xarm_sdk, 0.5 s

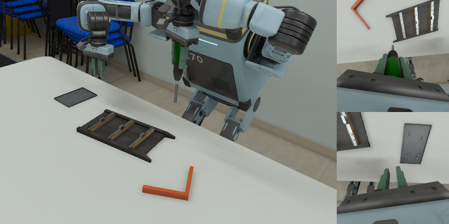R 395 -300 882, 0 -1 -100, 28 -96 1, 19. L 410 91 1056, 0 0 -100, -32 -95 0, 31. Base. Camera 1237 681 1461, -70 -52 -50, -63 77 8
right.set_servo_cartesian([394.9, -300.3, 882.4, 179.7, 0.2, 16.3])
right.set_gripper_position(147)
left.set_servo_cartesian([410.0, 91.2, 1055.9, -179.8, -0.1, -18.8])
left.set_gripper_position(239)
base.move(0.0, 0.0, 0.0)

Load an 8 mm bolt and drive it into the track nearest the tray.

right.set_servo_cartesian([394.8, -300.7, 882.4, 179.6, 0.2, 16.3])
left.set_servo_cartesian([409.9, 90.8, 1056.8, -179.8, -0.1, -18.8])
left.set_gripper_position(0)
base.move(-2.1, -59.6, 0.1)
